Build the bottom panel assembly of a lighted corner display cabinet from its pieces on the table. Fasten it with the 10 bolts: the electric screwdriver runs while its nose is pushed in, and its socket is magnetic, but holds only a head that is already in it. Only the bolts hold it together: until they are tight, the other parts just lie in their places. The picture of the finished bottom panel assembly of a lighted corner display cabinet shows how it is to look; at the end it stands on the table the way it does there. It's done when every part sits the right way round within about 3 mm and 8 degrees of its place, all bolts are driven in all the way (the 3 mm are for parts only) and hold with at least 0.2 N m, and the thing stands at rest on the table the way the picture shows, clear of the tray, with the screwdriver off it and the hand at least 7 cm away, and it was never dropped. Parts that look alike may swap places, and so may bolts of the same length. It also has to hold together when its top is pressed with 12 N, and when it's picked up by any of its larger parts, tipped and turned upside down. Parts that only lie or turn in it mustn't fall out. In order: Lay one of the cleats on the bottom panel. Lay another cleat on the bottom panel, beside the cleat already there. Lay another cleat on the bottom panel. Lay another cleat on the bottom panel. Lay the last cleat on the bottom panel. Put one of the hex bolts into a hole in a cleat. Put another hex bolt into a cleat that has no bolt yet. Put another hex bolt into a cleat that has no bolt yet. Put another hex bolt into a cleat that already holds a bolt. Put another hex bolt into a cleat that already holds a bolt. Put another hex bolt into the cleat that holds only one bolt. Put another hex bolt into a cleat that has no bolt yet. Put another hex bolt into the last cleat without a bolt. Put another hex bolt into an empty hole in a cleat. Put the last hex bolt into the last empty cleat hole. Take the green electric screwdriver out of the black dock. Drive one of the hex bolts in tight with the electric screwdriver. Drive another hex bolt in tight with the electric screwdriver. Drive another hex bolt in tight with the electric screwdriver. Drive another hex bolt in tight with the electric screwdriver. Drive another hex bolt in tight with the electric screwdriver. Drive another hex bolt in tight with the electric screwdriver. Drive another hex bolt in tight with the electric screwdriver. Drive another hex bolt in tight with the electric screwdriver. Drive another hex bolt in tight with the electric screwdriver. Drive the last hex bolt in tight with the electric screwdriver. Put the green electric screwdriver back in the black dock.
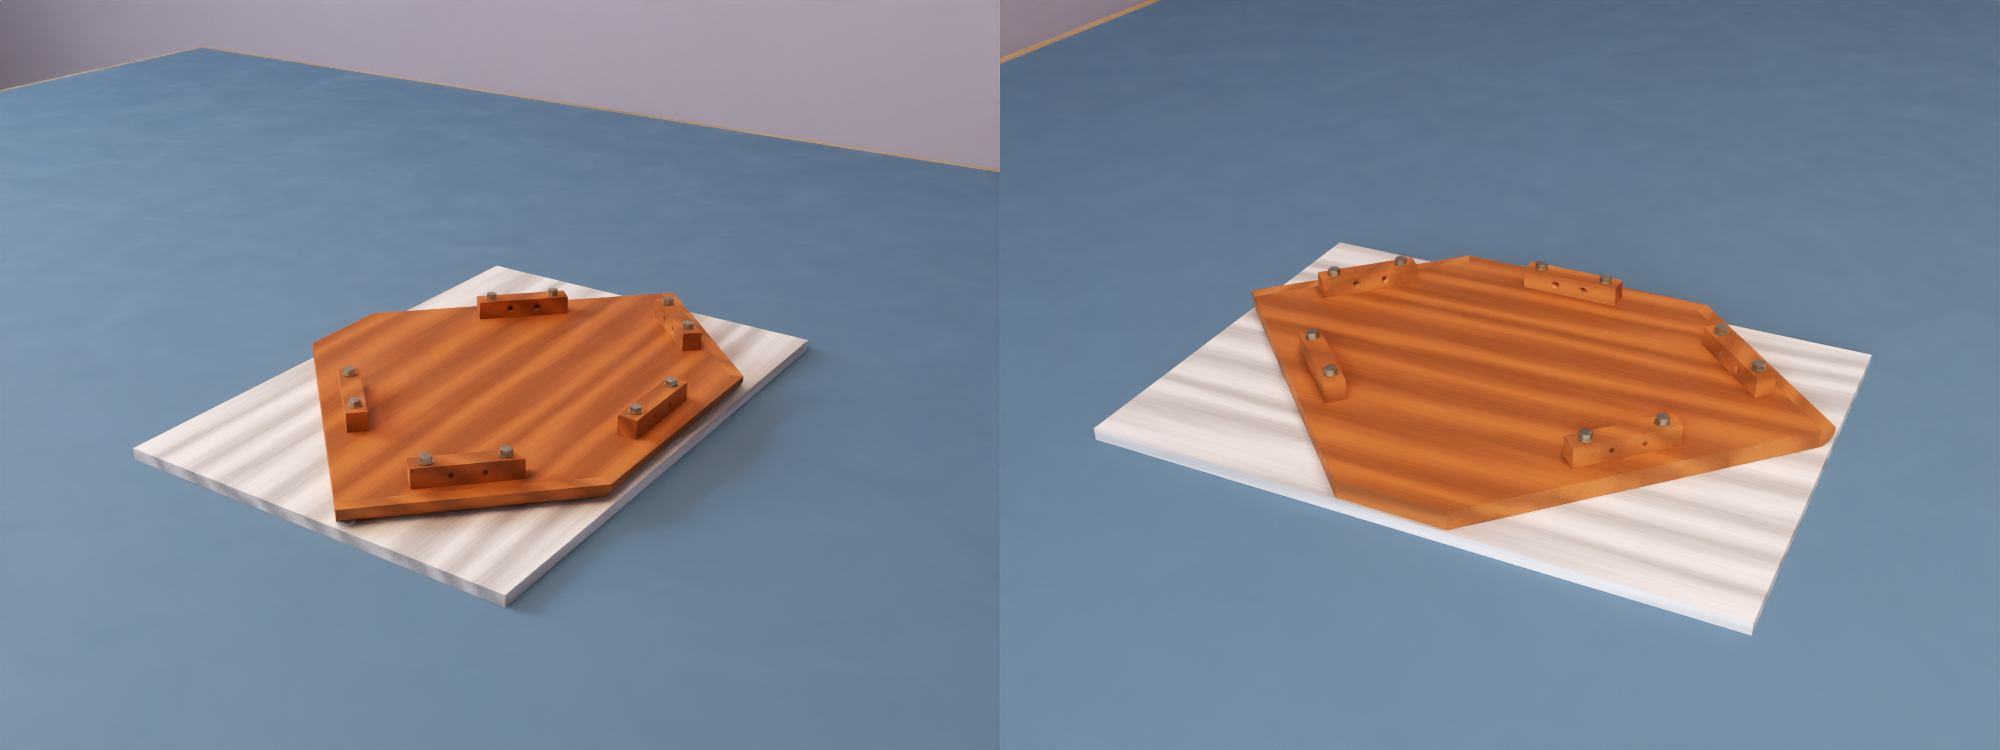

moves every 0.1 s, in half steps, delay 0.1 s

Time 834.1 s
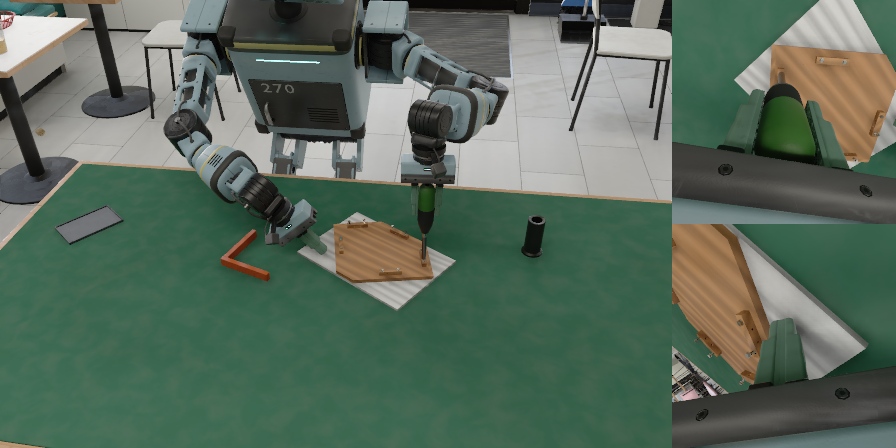C536 R487746560565576497424565503000e402697620 L544709542499599490401500511036e584676610

hold
L502500501
L502500501
hold
hold
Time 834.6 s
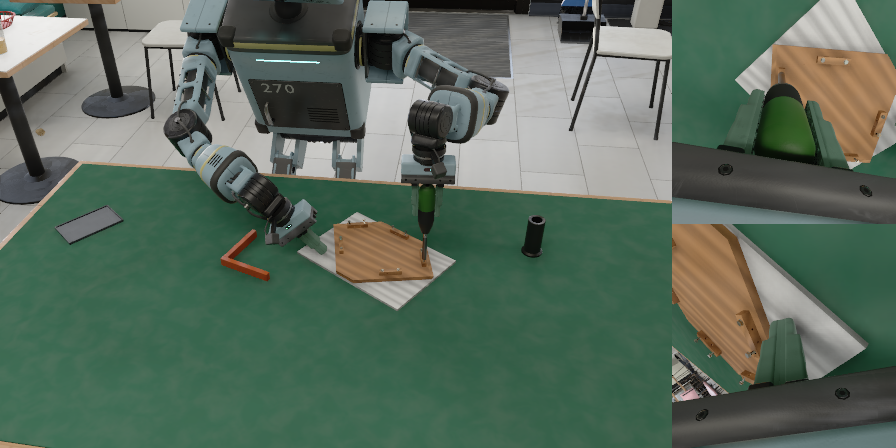C536 R487746560565576497424565503000e402697620 L544710542499599489401501511036e584676610

L501500498
hold
hold
hold
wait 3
Le496514499
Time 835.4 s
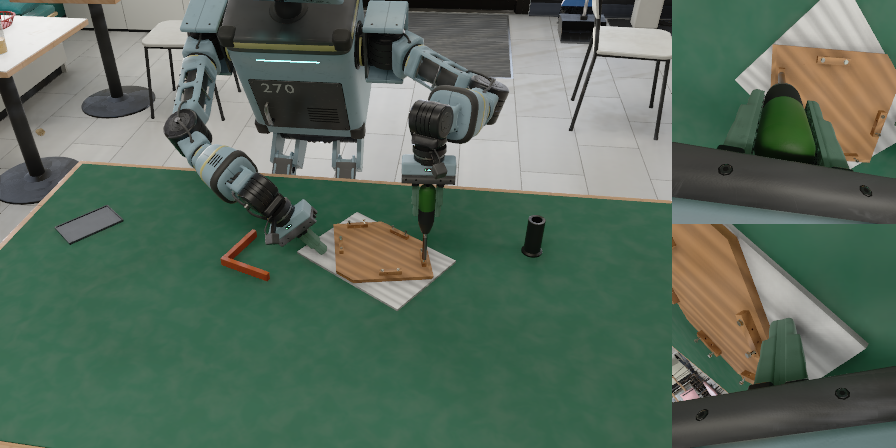C536 R487746560565576497424565503000e402697620 L544710542499599490401500511036e584676610

hold
hold
hold
hold
hold
hold
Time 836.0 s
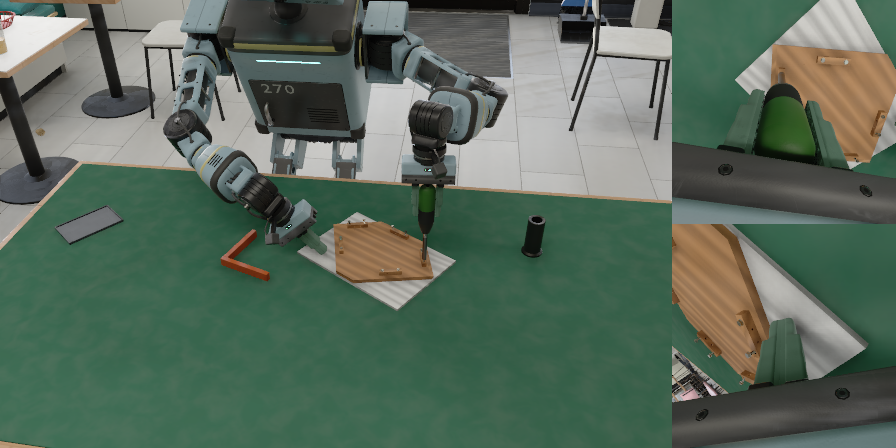C536 R487746560565576497424565503000e402697620 L544710542499599490401500511036e584678610

hold
hold
hold
hold
hold
hold
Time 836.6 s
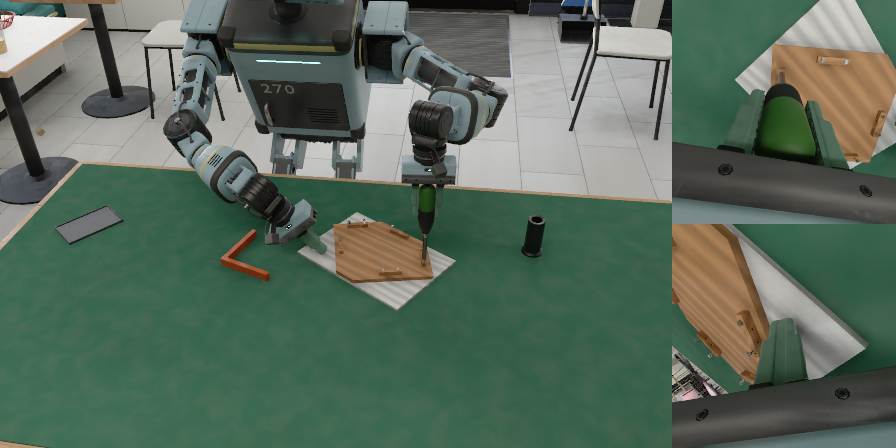C536 R487746560565576497424565503000e402697620 L544710542499599490401500511036e584678610

hold
hold
hold
hold
hold
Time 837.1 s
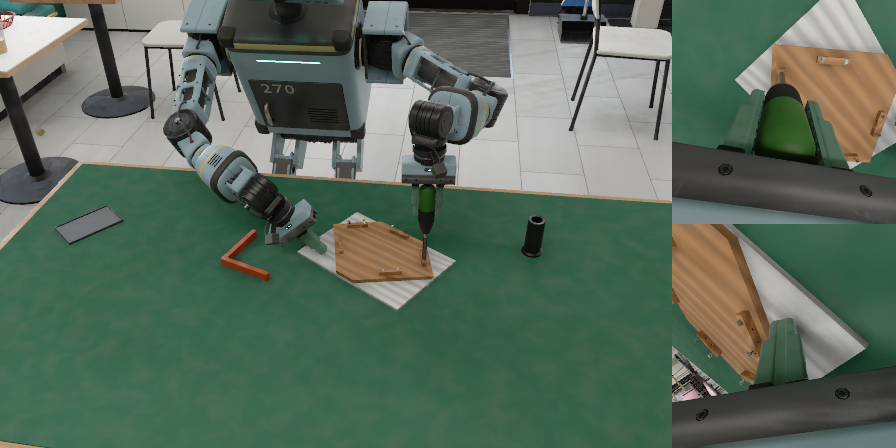C536 R487746560565576497424565503000e402697620 L544710542499599490401500511036e584678610

hold
hold
hold
hold
hold
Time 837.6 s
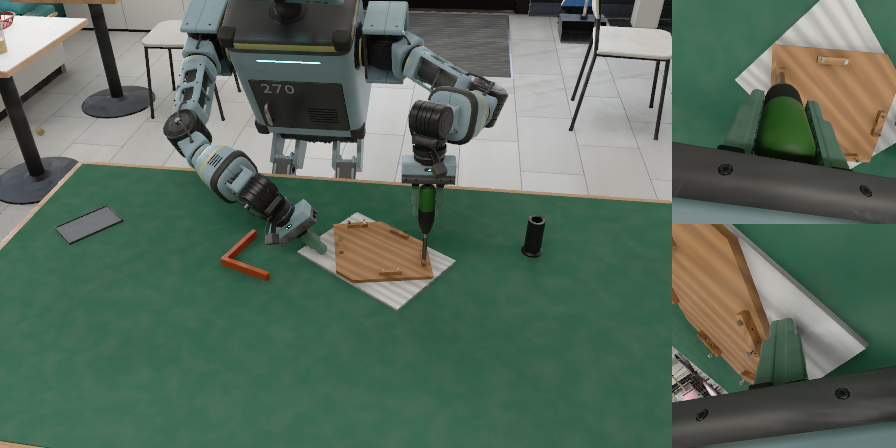C536 R487746560565576497424565503000e402697620 L544710542499599490401500511036e584678610

hold
L500502500
hold
L500504500
L501506498
L501508498
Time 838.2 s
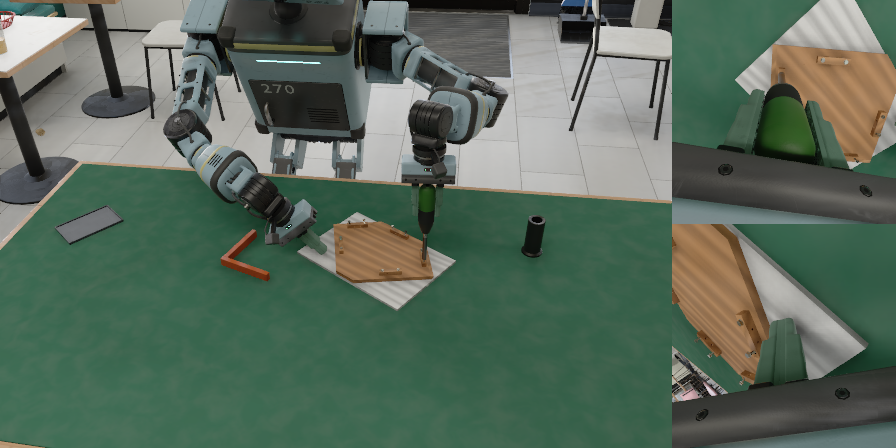C536 R487746560565576497424565503000e402697620 L544710542499599489401501511036e584678610

L500510500
L500512500
L500512500
L501512498
hold
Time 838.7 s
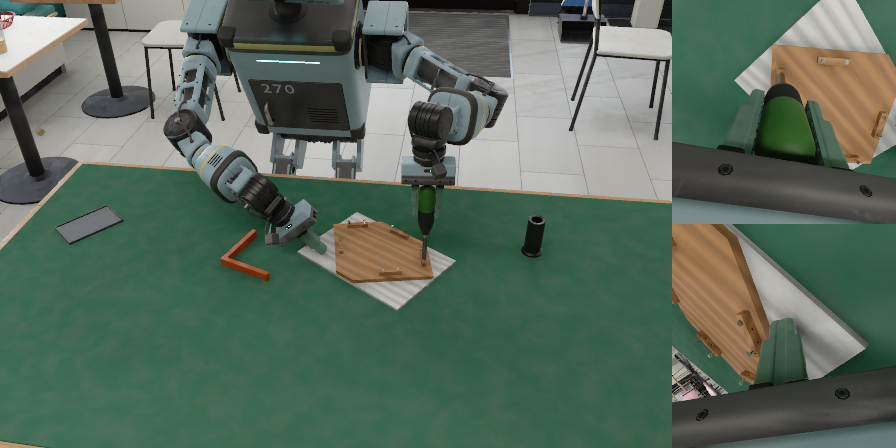C536 R487746560565576497424565503000e402697620 L544710542499599489401501511036e584678610

hold
hold
hold
L501510498
hold
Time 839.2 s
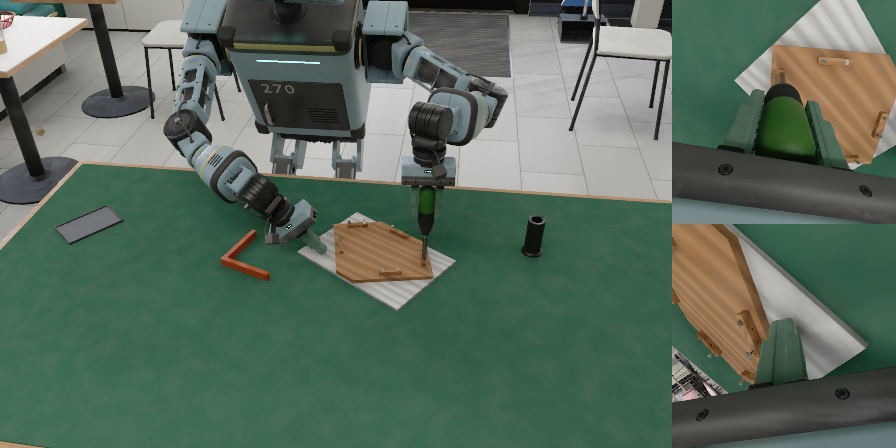C536 R487746560565576497424565503000e402697620 L544711542499599489401501511036e584678610

L500510500
L500510500
hold
hold
L501512498
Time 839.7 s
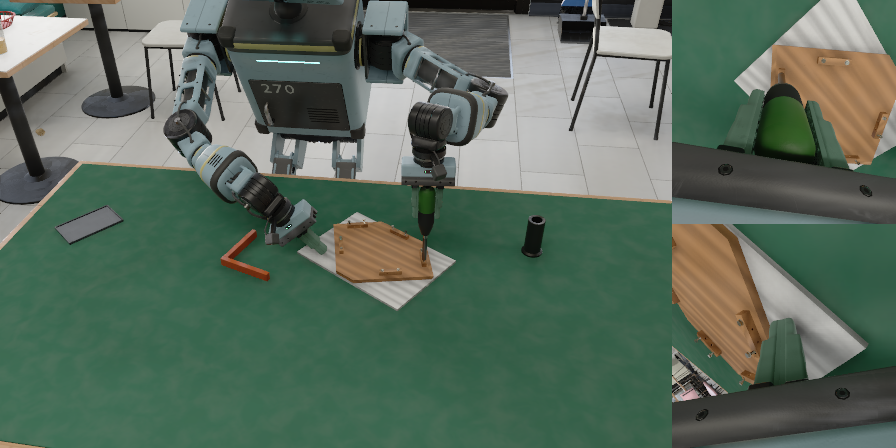C536 R487746560565576497424565503000e402697620 L544711542499599489401501511036e584678611

hold
hold
hold
hold
L500512500
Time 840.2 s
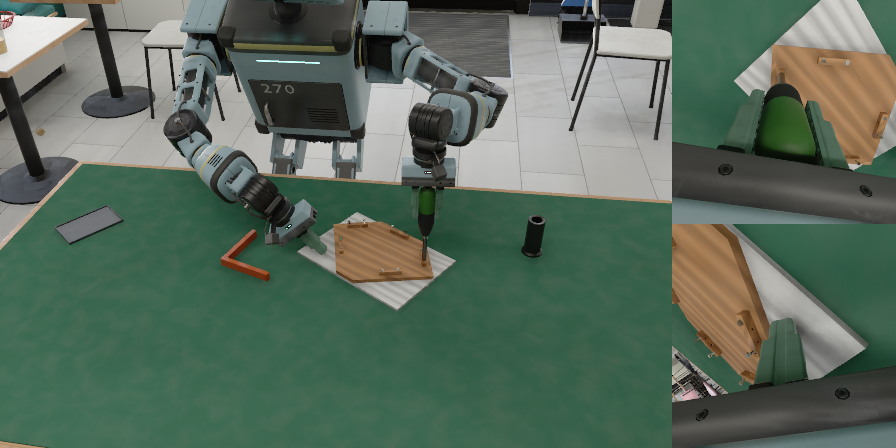C536 R487746560565576497424565503000e402697620 L544711542499599489401500511036e584678610

hold
hold
hold
hold
hold
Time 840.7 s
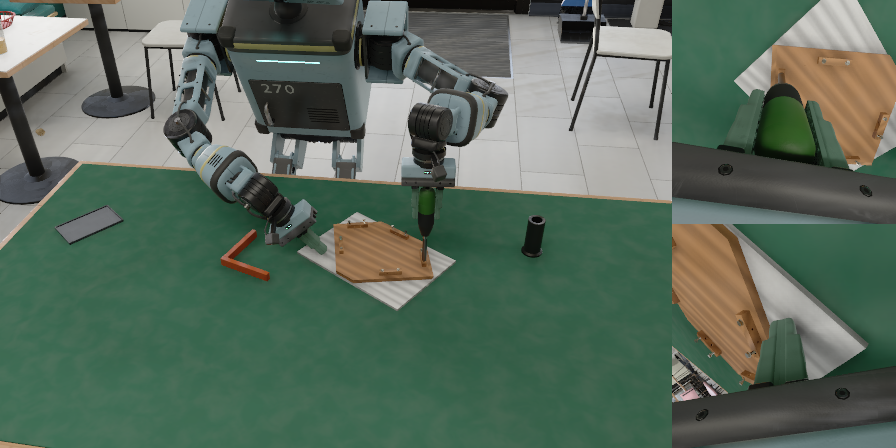C536 R487746560565576497424565503000e402697620 L544711542499599489401501511036e584678611

hold
L501510498
hold
L501512498
hold
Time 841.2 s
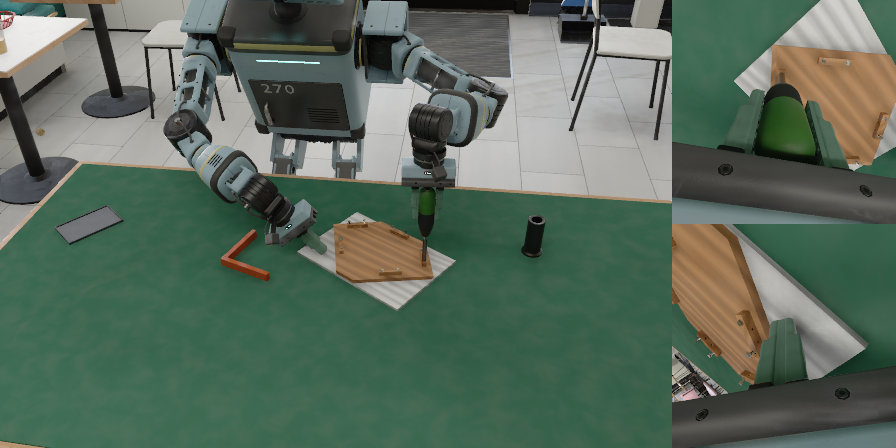C536 R487746560565576497424565503000e402697620 L544712542499599489401500511036e584678611

hold
hold
hold
hold
hold
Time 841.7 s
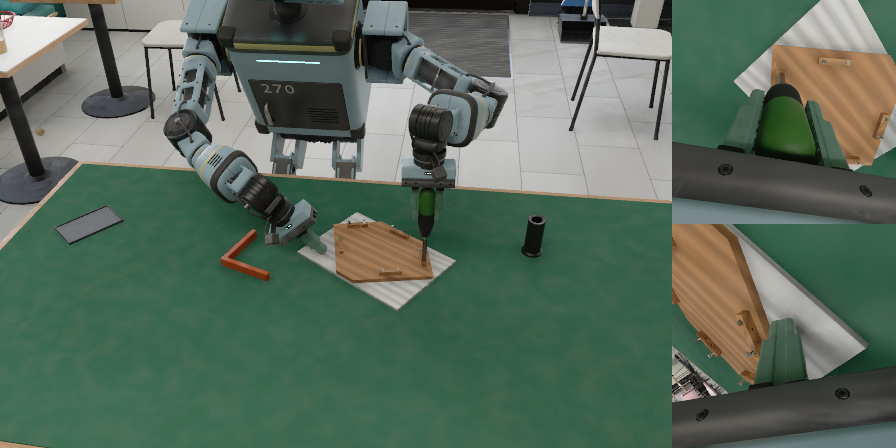C536 R487746560565576497424565503000e402697620 L544712542499599489401500511036e584678611

hold
L501512498
hold
hold
hold
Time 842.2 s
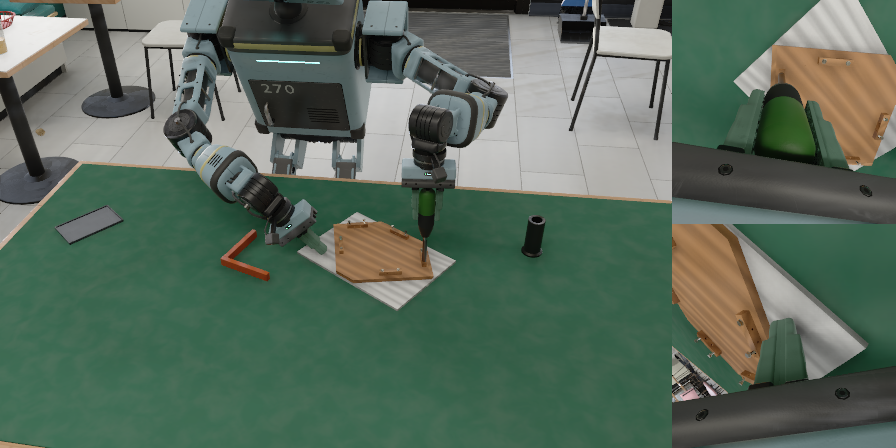C536 R487746560565576497424565503000e402697620 L544712542499599490401500511036e584679610

L500510500
hold
hold
hold
L498512499
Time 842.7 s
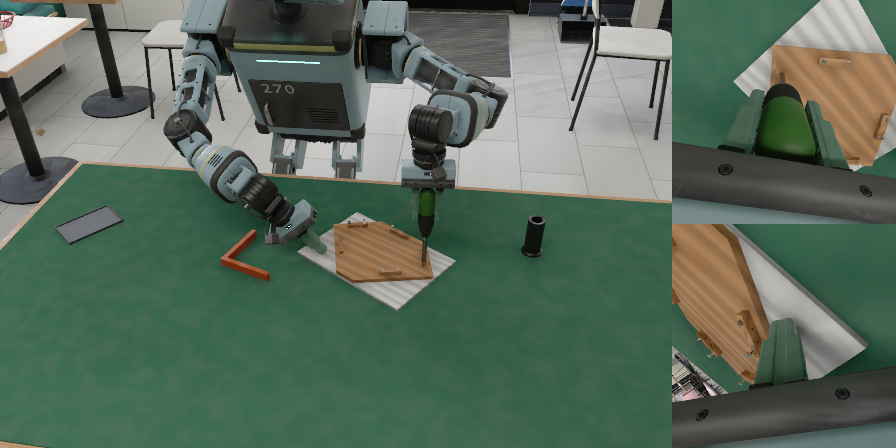C536 R487746560565576497424565503000e402697620 L544712542499599489401500510036e584679611

hold
L500512500
hold
L501512498
hold
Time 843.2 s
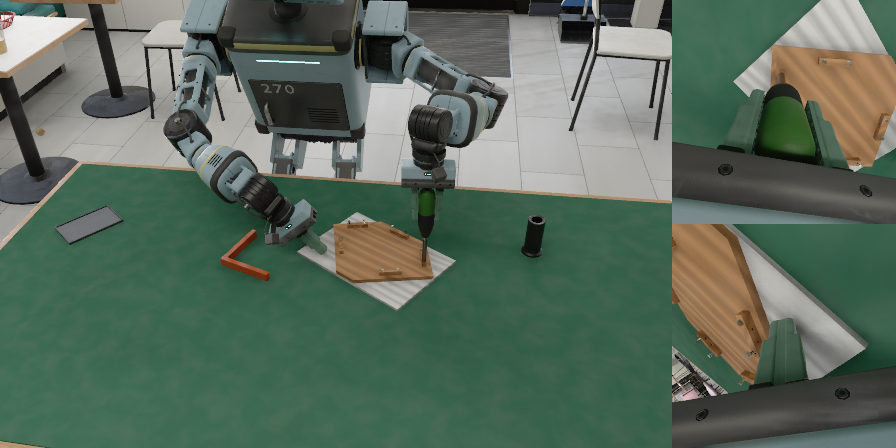C536 R487746560565576497424565503000e402697620 L544712542499599489401501511036e584679611

hold
hold
hold
hold
hold
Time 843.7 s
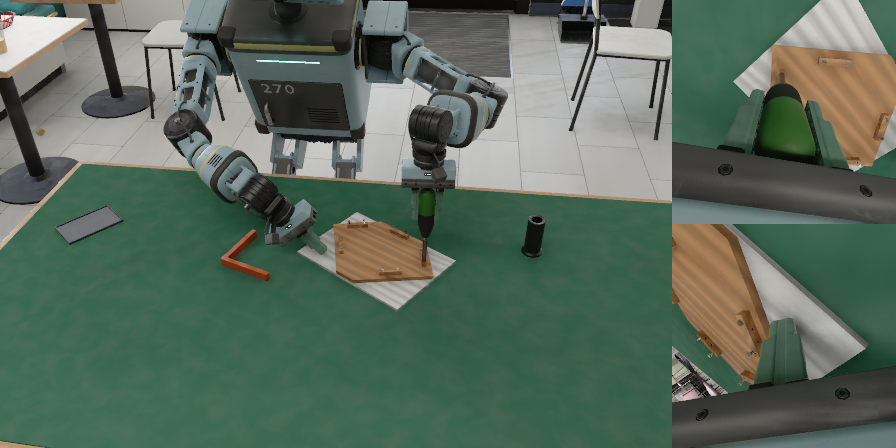C536 R487746560565576497424565503000e402697620 L544712542499599489401500511036e584679611

hold
hold
hold
hold
hold
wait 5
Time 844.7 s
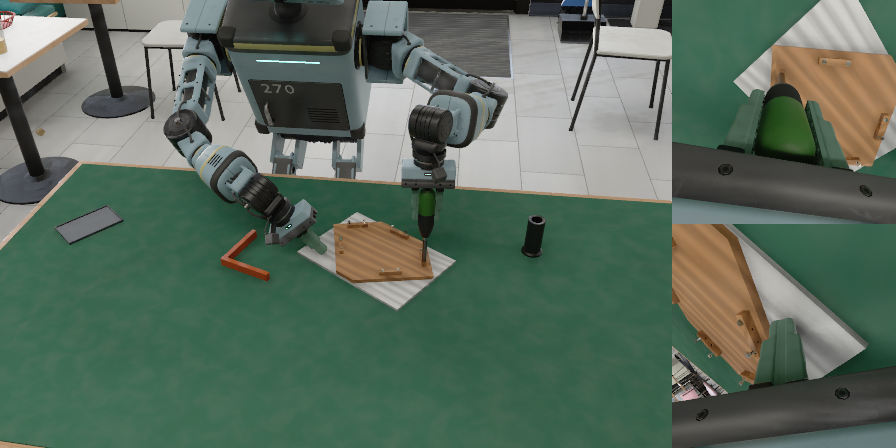C536 R487746560565576497424565503000e402697620 L544712542499599489401500511036e584679611

hold
hold
hold
hold
hold
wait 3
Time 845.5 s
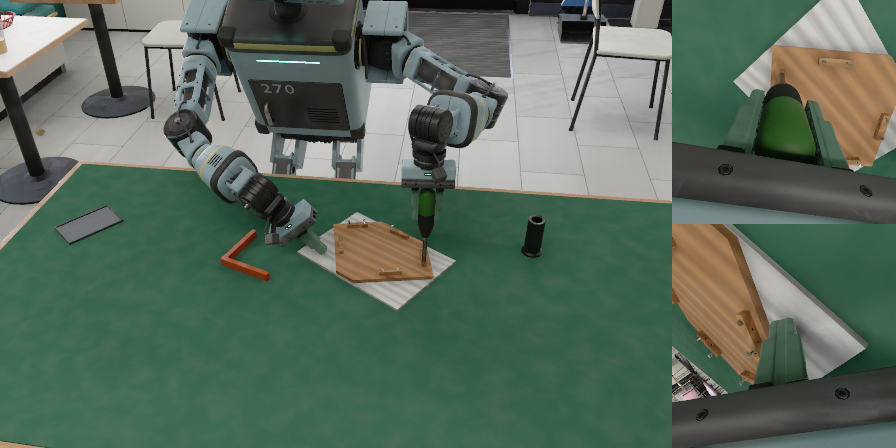C536 R487746560565576497424565503000e402697620 L544712542499599489401500511036e584679611

hold
hold
hold
hold
hold
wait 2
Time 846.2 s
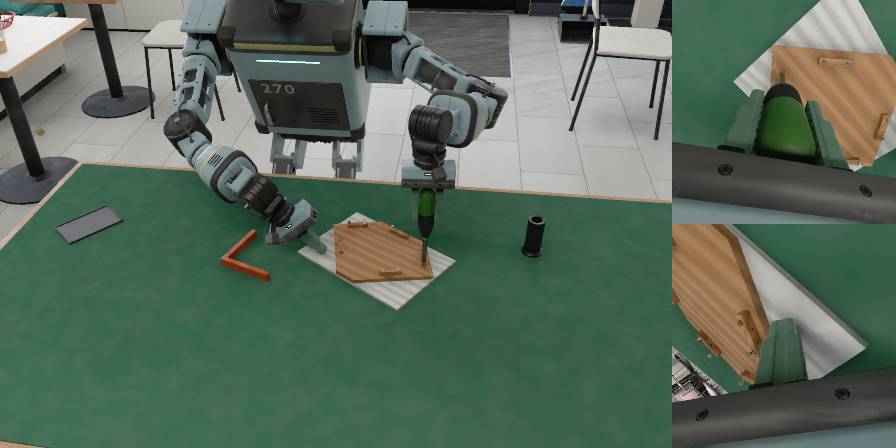C536 R487746560565576497424565503000e402697620 L544712542499599489401500511036e584679611

hold
hold
hold
hold
hold
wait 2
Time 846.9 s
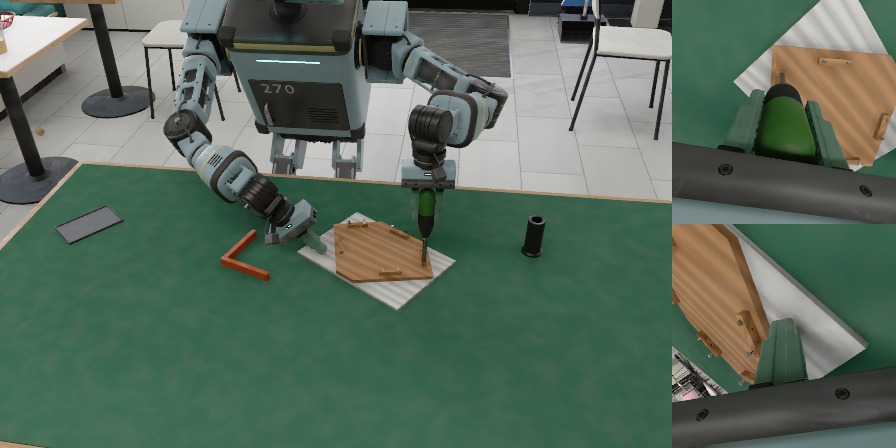C536 R487746560565576497424565503000e402697620 L544712542499599489401501511036e584679611

hold
L500508500502498501500
L500504500502496501500
L500502500500496500500
L500500500500496500500
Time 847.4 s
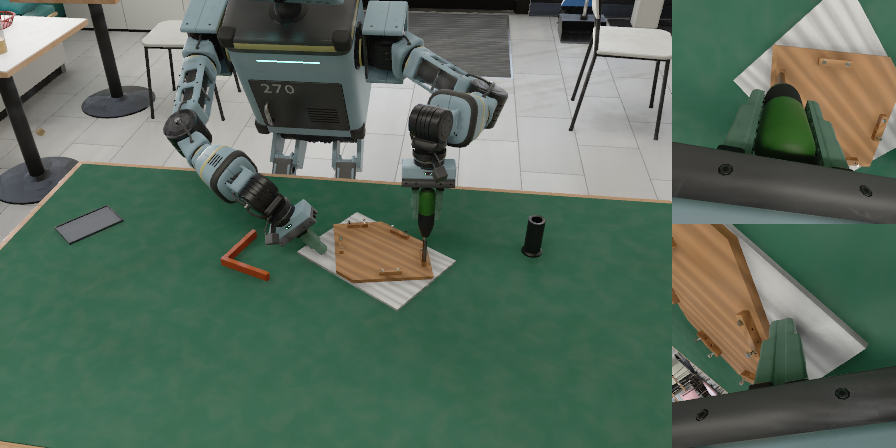C536 R487746560565576497424565503000e402697620 L544712542499599489400500509036e584678611

L501496498
L499494498
L499490498
L500484500
L500482500
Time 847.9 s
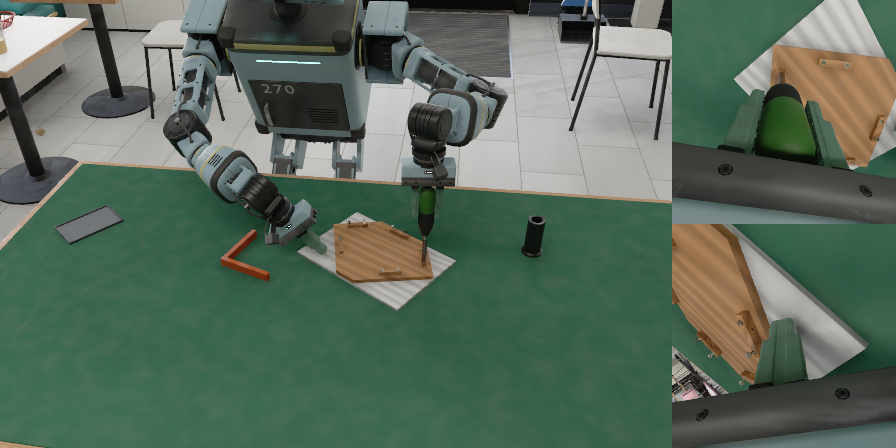C536 R487746560565576497424565503000e402697620 L544710542500599490400501507036e584678610

L500488500
L500490500
L500492500
hold
L501498498
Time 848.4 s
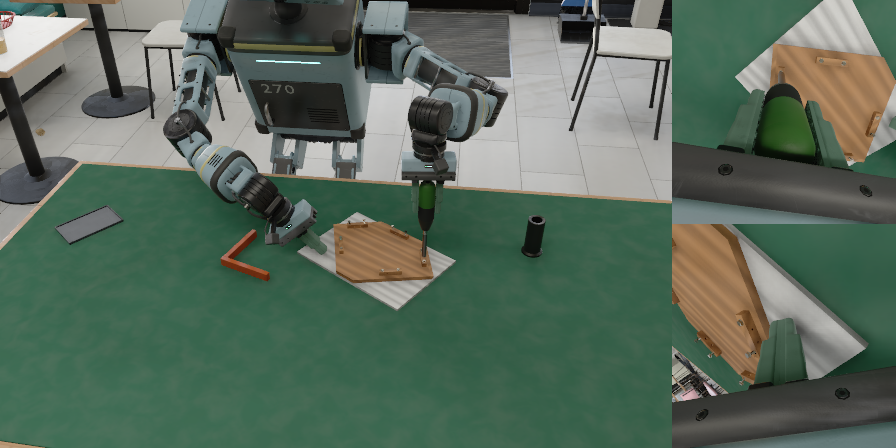C536 R487746560565576497424565503000e402697620 L544708542500599489400500507036e584677610

hold
hold
hold
hold
hold
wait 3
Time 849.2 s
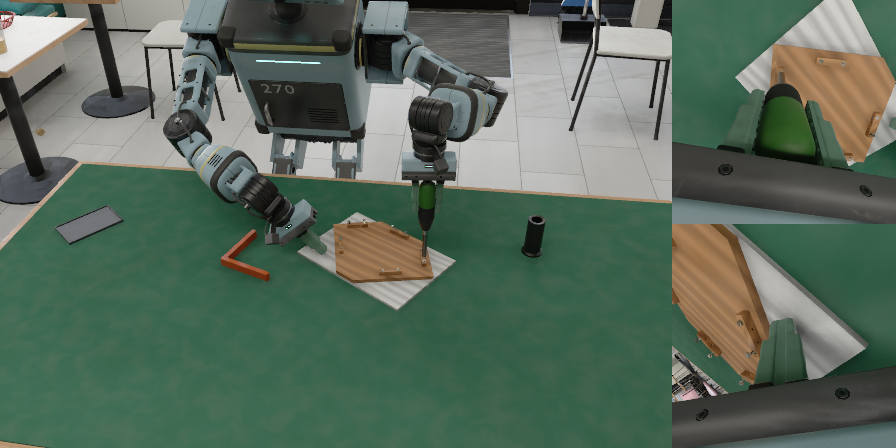C536 R487746560565576497424565503000e402697620 L544707542500599489400500507036e583677610

hold
hold
hold
hold
hold
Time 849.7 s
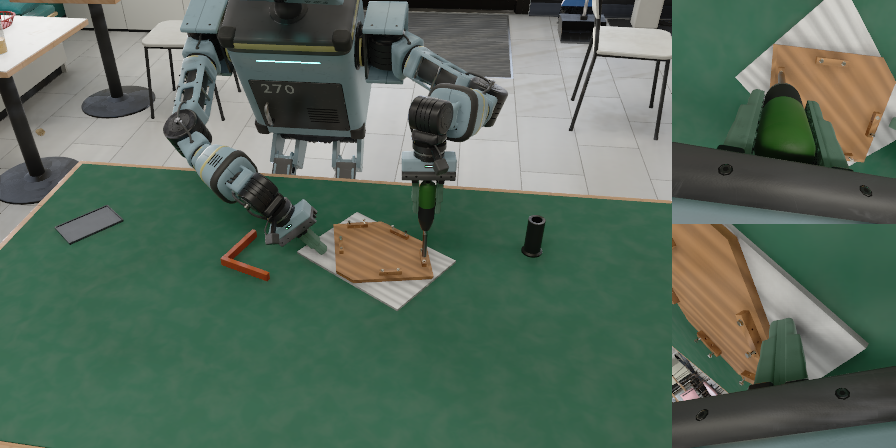C536 R487746560565576497424565503000e402697620 L544707542500599489400500507036e583677610

hold
hold
hold
hold
hold
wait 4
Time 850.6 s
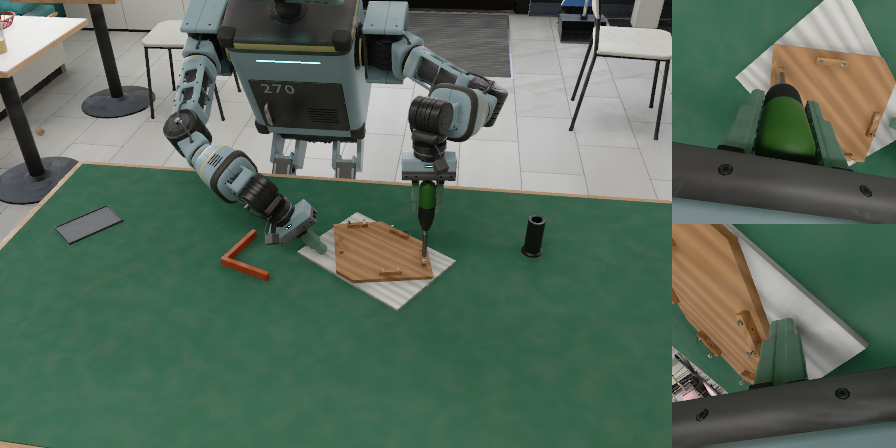C536 R487746560565576497424565503000e402697620 L544707542500599489400500507036e583677610

hold
hold
hold
hold
hold
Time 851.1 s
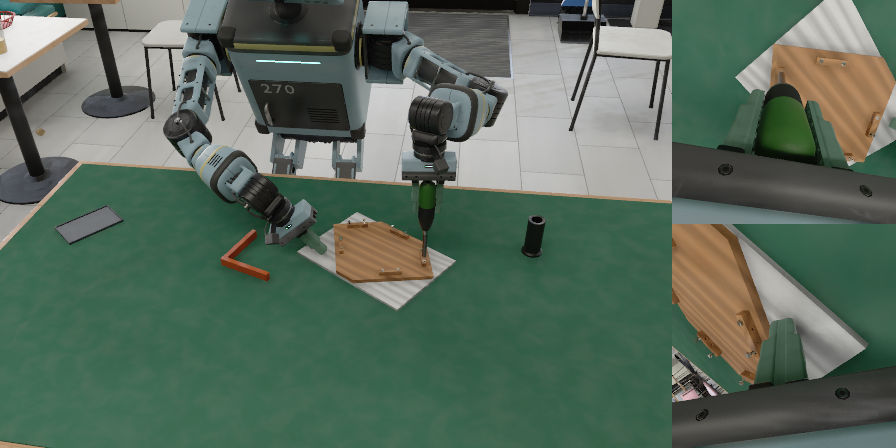C536 R487746560565576497424565503000e402697620 L544707542500599489400500507036e583677610

hold
hold
hold
hold
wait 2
L500496506500496500500
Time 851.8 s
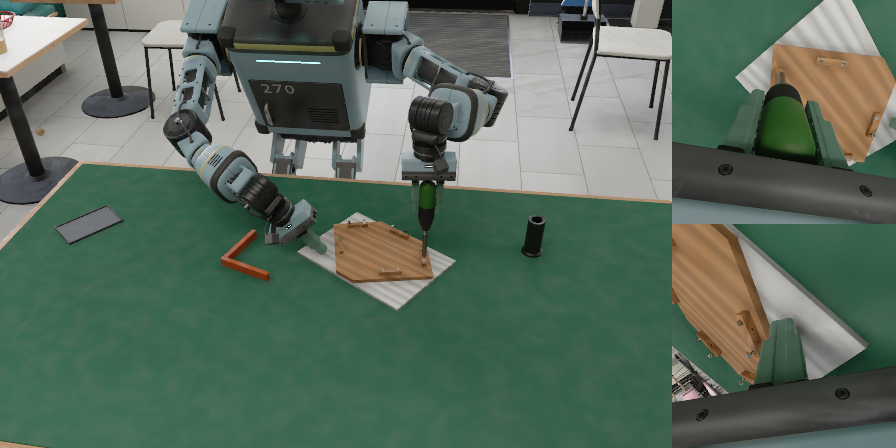C536 R487746560565576497424565503000e402697620 L544707542500599489400500507036e583677610

L500494521500492500500
L502496534502486501500
L500500540502484501500
L500504534500486500500
L499506516
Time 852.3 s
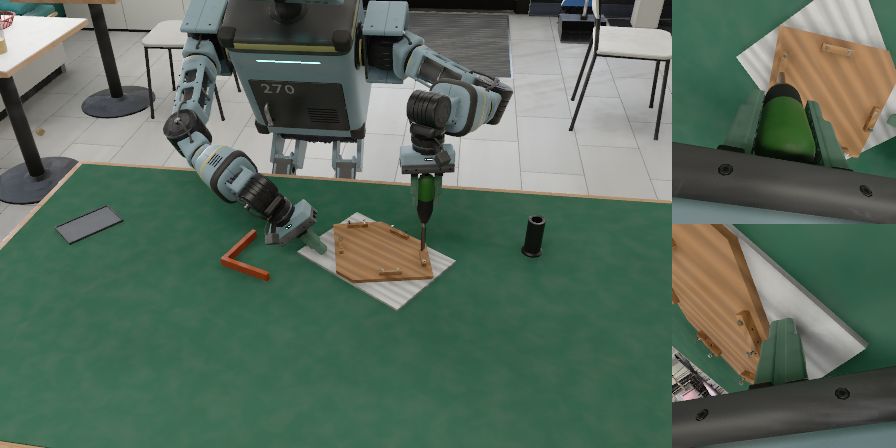C536 R487746560565576497424565503000e402697620 L544707550500599489400500497036e587677613

hold
hold
hold
L500500500
hold
hold
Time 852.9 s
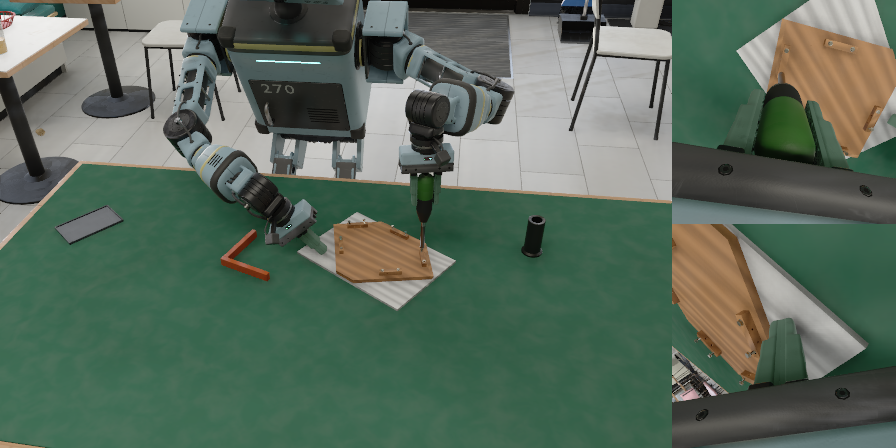C536 R487746560565576497424565503000e402697620 L544708551501599490400500495036e589678614

hold
hold
hold
hold
hold
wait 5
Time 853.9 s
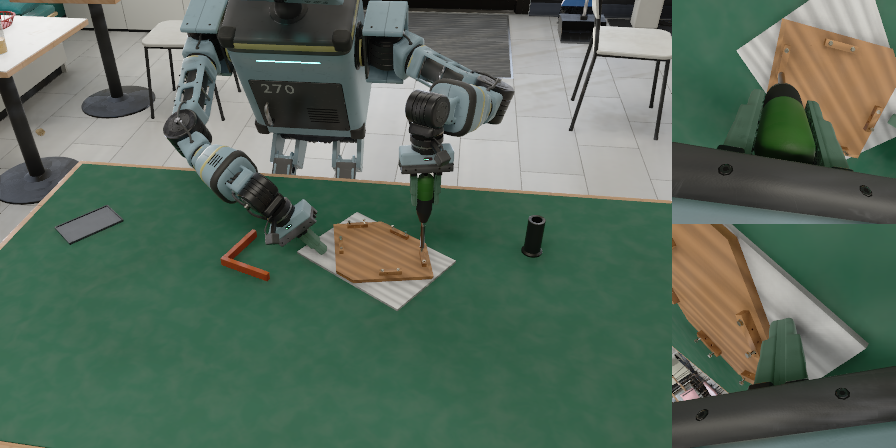C536 R487746560565576497424565503000e402697620 L544708551501599489400500495036e589678615

hold
hold
hold
hold
hold
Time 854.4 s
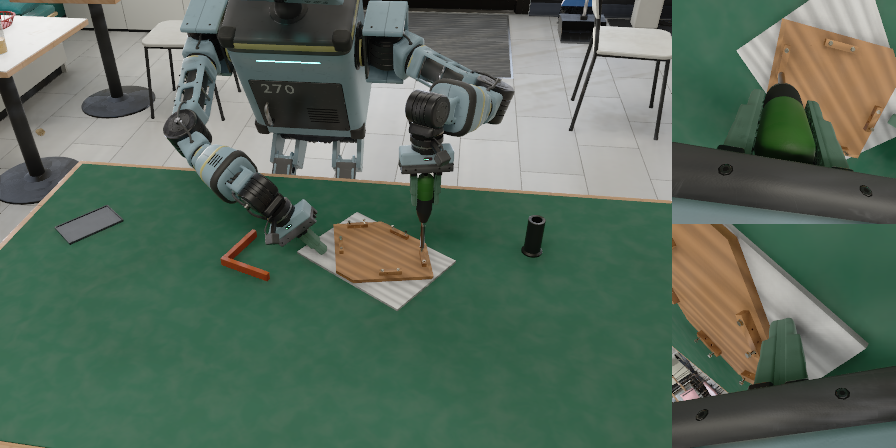C536 R487746560565576497424565503000e402697620 L544708551501599489400500495036e589678615

hold
hold
hold
hold
hold
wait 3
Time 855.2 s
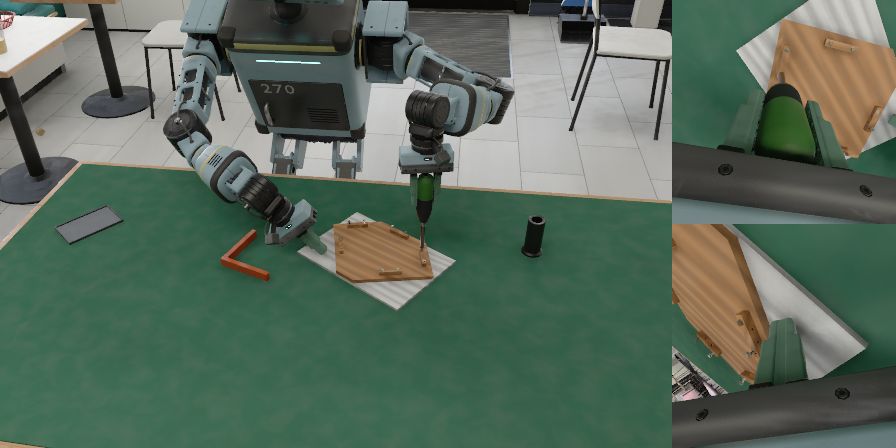C536 R487746560565576497424565503000e402697620 L544708551501599489400500495036e589678615

hold
hold
hold
hold
hold
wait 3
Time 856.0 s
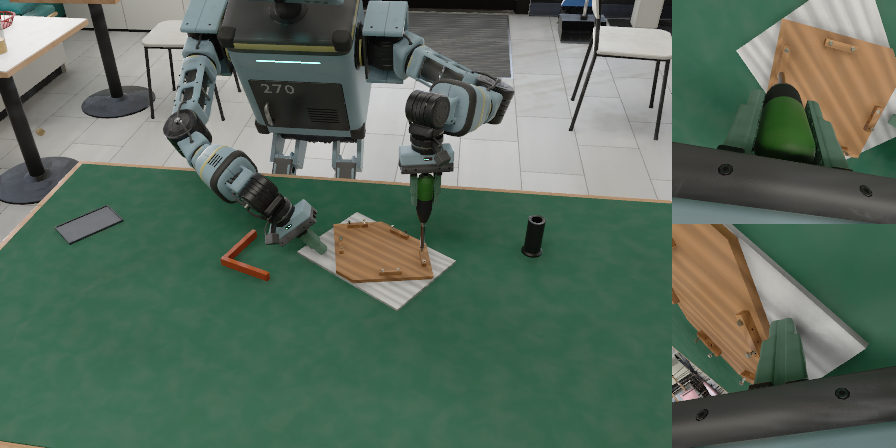C536 R487746560565576497424565503000e402697620 L544708551501599489400500495036e589678615

hold
hold
hold
hold
hold
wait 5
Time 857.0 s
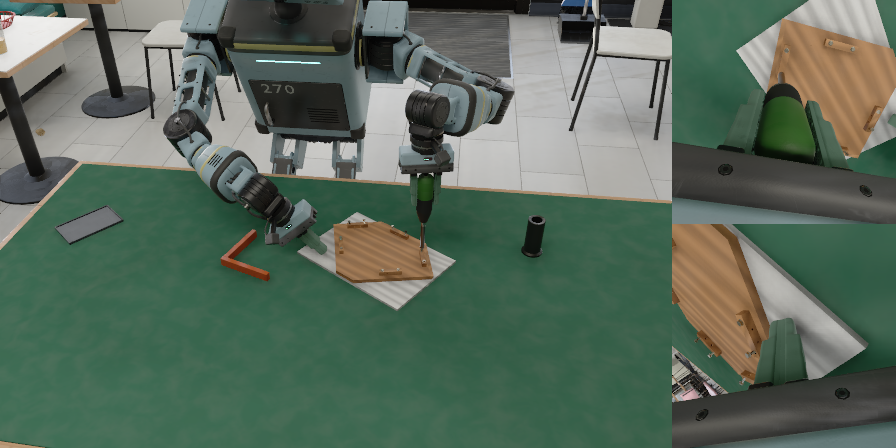C536 R487746560565576497424565503000e402697620 L544708551501599489400500495036e589678615

hold
hold
hold
hold
hold
hold
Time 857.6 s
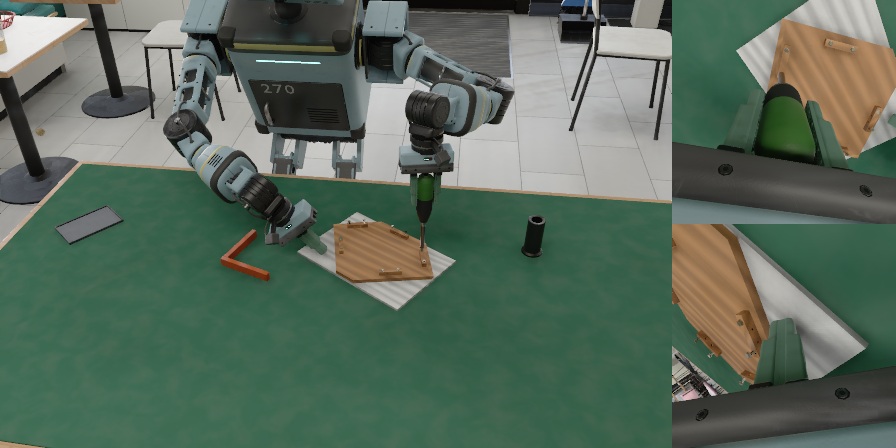C536 R487746560565576497424565503000e402697620 L544708551501599489400500495036e589678615

hold
L501500498
L501502498
hold
L498502499
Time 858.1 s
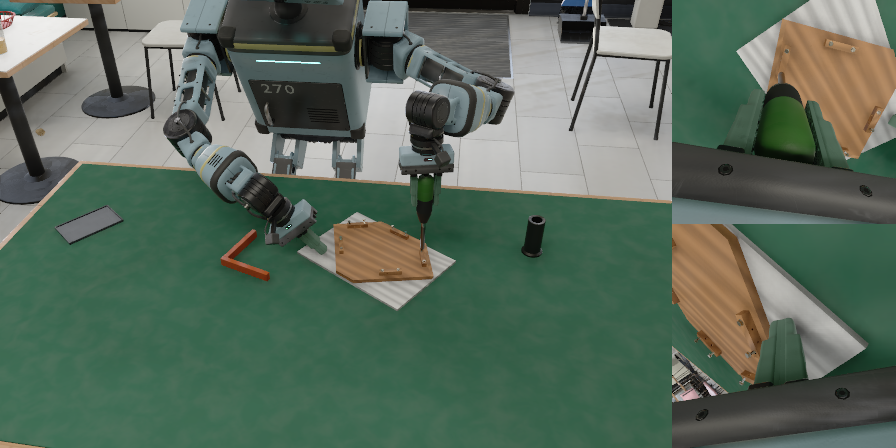C536 R487746560565576497424565503000e402697620 L544709551501599490400500495036e589678615

L498502499
L500502500
hold
hold
hold
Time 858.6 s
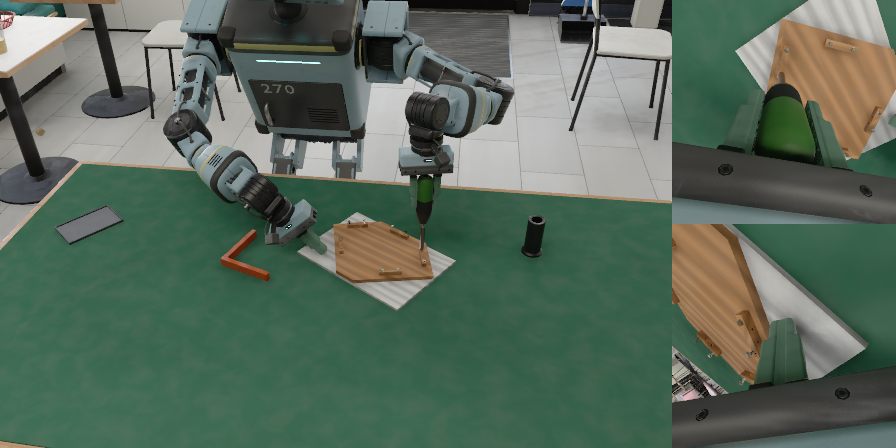C536 R487746560565576497424565503000e402697620 L544709551500599489400500495036e589678615

hold
hold
hold
hold
hold
